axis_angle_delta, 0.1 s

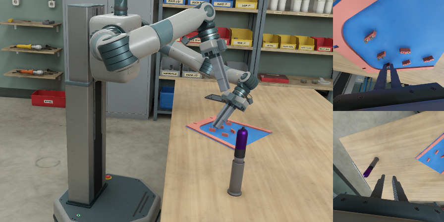R 585 -419 312, 40 -14 -90, 19 98 -6, 27. L 552 -55 32, -47 -44 -76, 76 -65 -9, 12. Base. Camera 641 -1650 632, -19 93 -33, 97 22 6

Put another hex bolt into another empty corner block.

right position: 0.0 0.0 0.0; rotation: -1.00 0.04 0.01 0.1
left position: 0.0 0.2 2.0; rotation: 0.65 0.39 0.65 0.8
base: 0.0 0.0 0.0
